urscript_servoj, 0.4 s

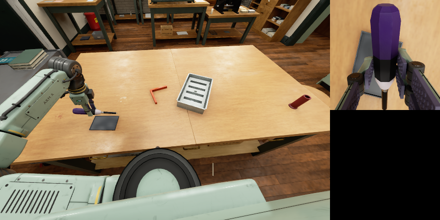R joints -89 97 85 104 -88 -97 68, 621 336 868, -2 18 -98, 99 13 0, 30. Torso joints 621. Base. Head -8 54. Camera 229 -10 1341, 58 -8 -81, -14 -99 0
servoj([-1.5446, 1.6888, 1.4818, 1.8140, -1.5344, -1.6953, 1.1817])
rq_move(191)
set_torso([0.621])
set_base([0.000, 0.000, 0.0000])
set_head([-0.1379, 0.9415])

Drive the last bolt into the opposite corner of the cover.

servoj([-1.3008, 1.7828, 1.4864, 1.9261, -1.4976, -1.7442, 1.0642])
rq_move(255)
set_torso([0.619])
set_base([0.000, 0.000, 0.0001])
